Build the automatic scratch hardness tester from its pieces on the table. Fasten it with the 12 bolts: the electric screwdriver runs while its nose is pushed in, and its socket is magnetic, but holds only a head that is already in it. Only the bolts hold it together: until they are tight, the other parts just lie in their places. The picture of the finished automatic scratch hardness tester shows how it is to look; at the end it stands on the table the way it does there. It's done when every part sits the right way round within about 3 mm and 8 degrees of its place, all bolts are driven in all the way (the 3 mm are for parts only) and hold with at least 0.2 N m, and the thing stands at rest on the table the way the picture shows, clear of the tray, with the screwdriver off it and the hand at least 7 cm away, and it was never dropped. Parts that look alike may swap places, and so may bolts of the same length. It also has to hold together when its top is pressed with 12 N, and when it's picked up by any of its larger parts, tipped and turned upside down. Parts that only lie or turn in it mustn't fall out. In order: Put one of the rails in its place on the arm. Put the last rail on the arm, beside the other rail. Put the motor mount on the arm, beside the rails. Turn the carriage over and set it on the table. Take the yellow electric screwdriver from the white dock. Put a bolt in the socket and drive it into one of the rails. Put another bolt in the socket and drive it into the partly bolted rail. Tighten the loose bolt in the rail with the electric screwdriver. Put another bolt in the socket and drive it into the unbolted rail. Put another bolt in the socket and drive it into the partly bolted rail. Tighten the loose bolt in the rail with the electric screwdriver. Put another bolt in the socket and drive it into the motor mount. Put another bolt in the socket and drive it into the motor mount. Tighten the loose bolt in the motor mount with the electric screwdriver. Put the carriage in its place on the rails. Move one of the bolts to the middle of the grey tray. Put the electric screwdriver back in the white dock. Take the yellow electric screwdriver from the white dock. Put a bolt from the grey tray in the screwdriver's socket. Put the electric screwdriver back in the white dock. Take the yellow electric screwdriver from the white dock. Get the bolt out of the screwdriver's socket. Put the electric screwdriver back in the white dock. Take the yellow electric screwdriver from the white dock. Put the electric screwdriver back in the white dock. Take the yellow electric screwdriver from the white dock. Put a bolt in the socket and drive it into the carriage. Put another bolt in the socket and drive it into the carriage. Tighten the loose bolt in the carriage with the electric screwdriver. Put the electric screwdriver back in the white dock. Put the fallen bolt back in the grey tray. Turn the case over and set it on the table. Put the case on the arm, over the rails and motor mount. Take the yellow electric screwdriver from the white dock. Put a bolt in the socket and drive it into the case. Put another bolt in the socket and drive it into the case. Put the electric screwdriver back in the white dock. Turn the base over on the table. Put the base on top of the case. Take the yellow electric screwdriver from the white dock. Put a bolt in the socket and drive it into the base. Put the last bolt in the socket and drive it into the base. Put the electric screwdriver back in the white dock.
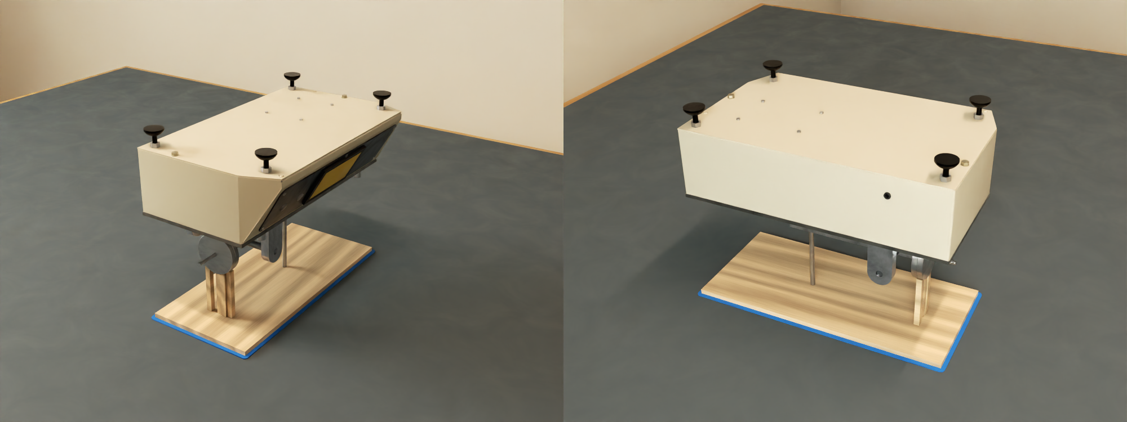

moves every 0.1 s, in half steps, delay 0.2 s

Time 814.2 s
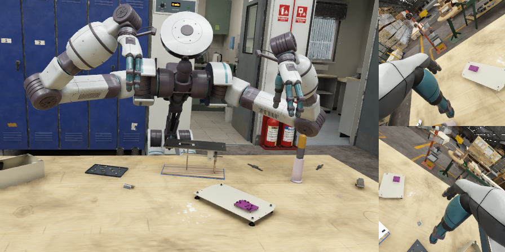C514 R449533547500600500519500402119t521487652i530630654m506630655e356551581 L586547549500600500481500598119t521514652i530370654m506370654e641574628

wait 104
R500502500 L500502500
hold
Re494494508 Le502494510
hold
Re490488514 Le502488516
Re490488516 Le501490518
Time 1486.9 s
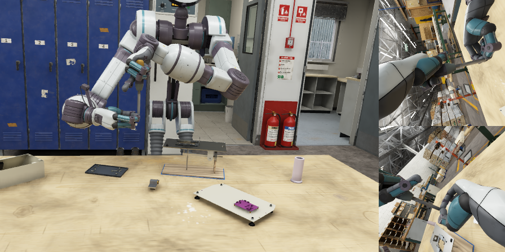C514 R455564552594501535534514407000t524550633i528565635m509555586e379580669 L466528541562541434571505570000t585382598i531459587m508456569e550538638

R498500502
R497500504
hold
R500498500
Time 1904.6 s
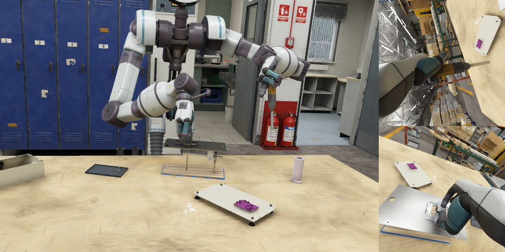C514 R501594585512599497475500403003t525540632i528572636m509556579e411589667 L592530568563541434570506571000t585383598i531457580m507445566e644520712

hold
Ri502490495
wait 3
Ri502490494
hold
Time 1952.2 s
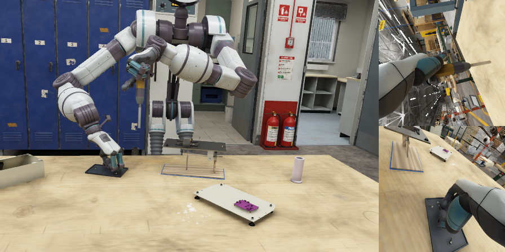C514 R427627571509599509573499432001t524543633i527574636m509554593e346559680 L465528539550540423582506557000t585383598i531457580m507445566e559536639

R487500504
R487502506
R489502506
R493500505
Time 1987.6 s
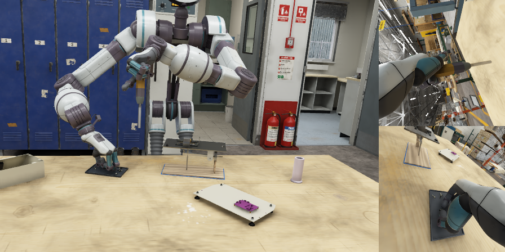C514 R420627574507599510582500443001t524543633i527573635m509554593e347561682 L465528539550540423582506557000t585383598i531457580m507445566e559536639

R500502500t500503500i500496500
Rt500503501i500496501
Rt500503500
Rt500500501i500500501
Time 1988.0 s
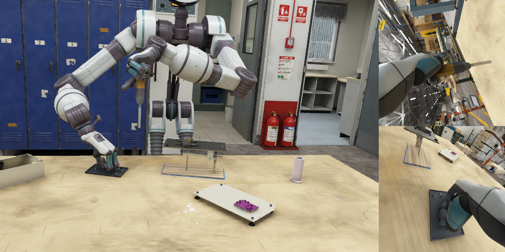C514 R420627574507599510582500443000t524548633i528568635m509554593e347561682 L465528539550540423582506557000t585383598i531457580m507445566e559536639

Rt500502499i500497499m500500499
Rt501504498i501495498m500499496
Ri501495497
Ri501496498m500500496
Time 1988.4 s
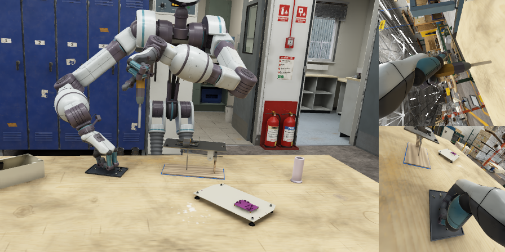C514 R420627574507599510582500443000t524549633i528566636m509555593e347561682 L465528539550540423582506557000t585383598i531457580m507445566e559536639

Ri500497498m500500496
Rm500500496
Rm500500496
hold
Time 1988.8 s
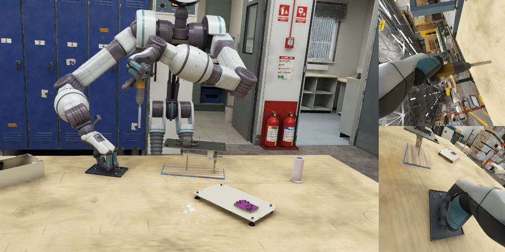C514 R420627574507599510582500443000t524549633i528565635m509554588e347561682 L465528539550540423582506557000t585383598i531457580m507445566e559536639

Rm500501498
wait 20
Rt500503499
hold
hold
hold
hold
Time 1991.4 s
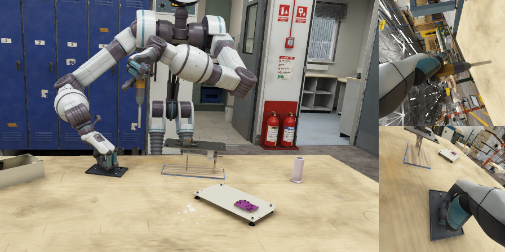C514 R420627574507599510582500443000t524549633i528565635m509555583e347561682 L465528539550540423582506557000t585383598i531457580m507445566e559536639

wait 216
Rt500503498
hold
hold
hold
hold
hold
hold
hold
hold
hold
hold
hold
hold
hold
hold
hold
hold
hold
hold
hold
hold
hold
hold
hold
hold
hold
hold
hold
hold
hold
hold
hold
hold
hold
hold
Rt501503499
hold
hold
hold
hold
hold
hold
hold
hold
hold
hold
hold
hold
hold
hold
hold
hold
hold
hold
hold
hold
hold
hold
hold
hold
hold
hold
hold
hold
Ri501497499
hold
hold
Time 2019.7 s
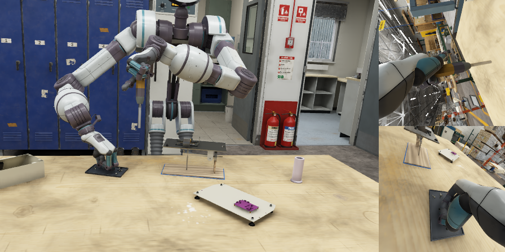C514 R420627574507599510582500443000t524549633i528565635m509555583e347561682 L465528539550540423582506557000t585383598i531457580m507445566e559536639

hold
hold
hold
hold
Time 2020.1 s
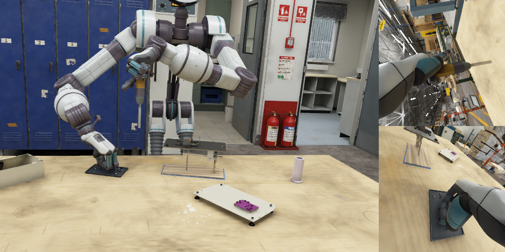C514 R420627574507599510582500443000t524549633i528565635m509555583e347561682 L465528539550540423582506557000t585383598i531457580m507445566e559536639

hold
hold
hold
hold
hold
hold
hold
hold
hold
hold
hold
hold
hold
hold
hold
hold
hold
Ri500498499
hold
hold
hold
hold
hold
hold
hold
hold
hold
hold
hold
hold
hold
hold
hold
hold
hold
hold
hold
hold
Rt501504498
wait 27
L502500500502502500500
L506500501
L512502502
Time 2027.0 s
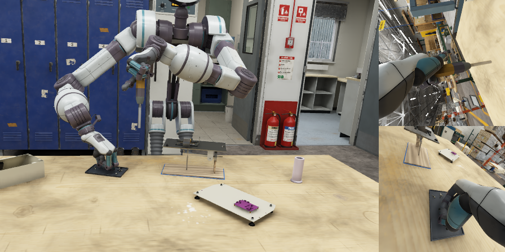C514 R420627574507599510582500443000t524549633i528565635m509555583e347561682 L465528539550540423582506557000t585383598i531457580m507445566e559536639

L520504502502504502500
L528504503502506500500
L536502505502506500500e545496511
L544504506502506500500
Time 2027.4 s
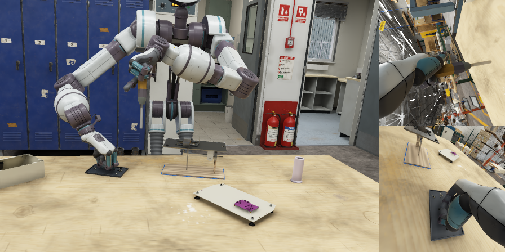C514 R420627574507599510582500443000t524549633i528565635m509555583e347561682 L467529540549540423583506555000t585383598i531457580m507445566e562536640

L549506508504508501500
L555508509504510501500
L563508510504510503500
L569510509506510501500e579492534
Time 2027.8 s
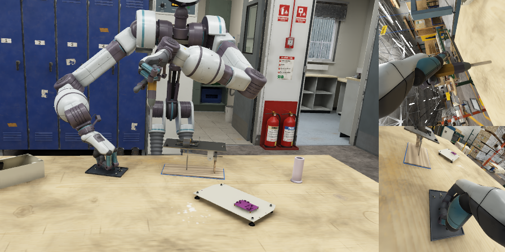C514 R420627574507599510582500443000t524549633i528565635m509555583e347561682 L476530541545541421586505551000t585383598i531457580m507445566e572536643

L571510510506512501500
L571508510504512501500
L571510512504512501500
L569508511504512501500
